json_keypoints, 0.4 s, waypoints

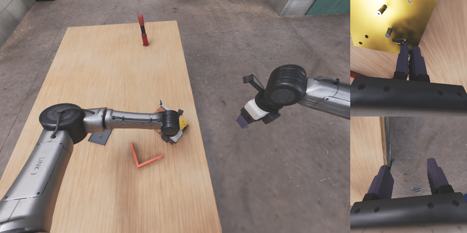R 451 -252 276, 0 0 -100, 46 -89 0, 60. L 450 28 59, 1 -1 -100, -57 -82 0, 6. Base. Head 2 62. Camera 225 2 702, 47 2 -88, 3 -100 0
{"right": {"points": [451.5, -251.9, 396.2, 433.1, -216.2, 276.3, 469.7, -287.1, 276.1]}, "left": {"points": [448.9, 28.5, 178.7, 442.5, 17.1, 58.7, 457.5, 38.6, 58.8]}, "base": [0.0, 0.0, 0.000], "head": [0.035, 1.083]}

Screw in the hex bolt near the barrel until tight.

{"right": {"points": [450.9, -251.3, 395.9, 432.4, -215.3, 276.1, 468.9, -286.3, 275.7]}, "left": {"points": [447.7, 30.1, 178.7, 433.7, 22.6, 58.7, 461.8, 38.4, 58.7]}, "base": [0.0, 0.1, 0.000], "head": [0.032, 1.082]}
